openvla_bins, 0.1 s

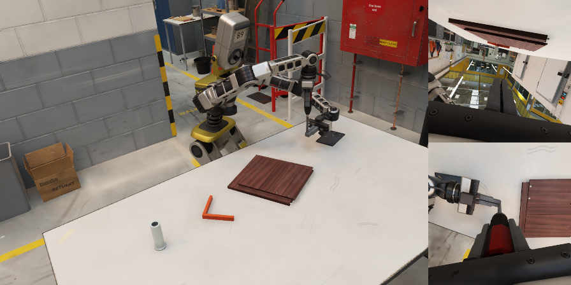R 437 -188 1658, 10 87 49, -34 49 -80, 32. L 461 -42 1748, -73 51 -46, 65 31 -69, 2. Base. Camera 982, -11 -87 -49

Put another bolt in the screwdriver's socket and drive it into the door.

128 129 128 128 128 128 0 128 128 128 128 128 128 1 128 128 128
